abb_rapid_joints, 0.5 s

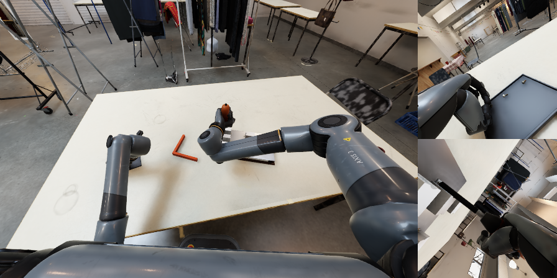R joints 73 34 -102 96 -5 -102 34, 628 -102 174, 50 -87 -4, 87 50 -3, 0, tips 38 58 105, 24 37 69, 6 36 69, -13 33 63. L joints -2 9 10 115 139 109 -97, 431 421 11, 6 20 -98, 30 -94 -17, 0, tips 17 -39 107, 24 -50 108, 6 -44 69, -13 -41 61. Torso joints 611. Base. Camera 127 3 601, 64 2 -77, 4 -100 0
T_ROB_R: MoveAbsJ [73.3,33.7,-102.4,96.1,-5.0,-101.7,33.6], vmax, fine, tool0;
T_ROB_R: g_MoveTo 0.0;
T_ROB_R: Set_thumb [37.6,58.3,105.1];
T_ROB_R: Set_index [24.1,37.3,69.5];
T_ROB_R: Set_middle [5.6,36.5,68.9];
T_ROB_R: Set_ring [-12.5,32.8,63.2];
T_ROB_L: MoveAbsJ [-1.7,9.0,10.4,115.2,139.1,108.9,-97.0], vmax, fine, tool0;
T_ROB_L: g_MoveTo 0.0;
T_ROB_L: Set_thumb [17.2,-38.6,106.6];
T_ROB_L: Set_index [24.2,-50.2,108.5];
T_ROB_L: Set_middle [5.6,-43.6,69.2];
T_ROB_L: Set_ring [-13.3,-40.8,61.3];
Set_torso [611.0];
Set_base [0.0,0.0,0.0];

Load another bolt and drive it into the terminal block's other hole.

T_ROB_R: MoveAbsJ [73.3,33.8,-102.3,96.1,-5.0,-101.7,33.7], vmax, fine, tool0;
T_ROB_R: Set_thumb [36.8,60.4,104.1];
T_ROB_R: Set_index [23.1,46.4,55.5];
T_ROB_R: Set_middle [7.6,45.5,57.9];
T_ROB_R: Set_ring [-11.5,43.9,53.8];
T_ROB_L: MoveAbsJ [-0.6,9.8,10.8,118.4,138.6,112.3,-100.2], vmax, fine, tool0;
T_ROB_L: Set_thumb [18.2,-41.5,105.7];
T_ROB_L: Set_index [24.3,-47.6,106.4];
T_ROB_L: Set_middle [5.6,-44.2,65.3];
T_ROB_L: Set_ring [-13.3,-41.8,58.4];
Set_base [0.0,0.1,0.0];
